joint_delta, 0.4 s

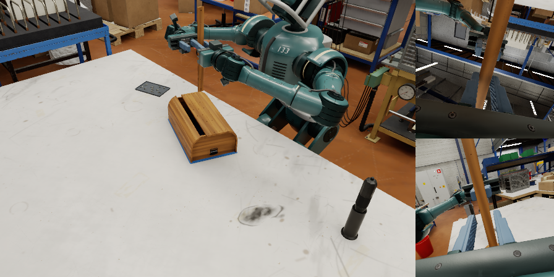R joints 74 55 -61 108 -18 40 -68, 441 -62 1106, 3 100 9, 100 -3 0, 30. L joints 101 50 -86 105 -5 35 109, 441 10 1139, 0 -100 0, 100 0 0, 20. Torso joints 263. Base. Camera 944 1018 1586, -37 -71 -60, -89 46 1

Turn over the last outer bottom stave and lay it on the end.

R585449425505432443576500 L497501500502500499497499 T502 B500500500
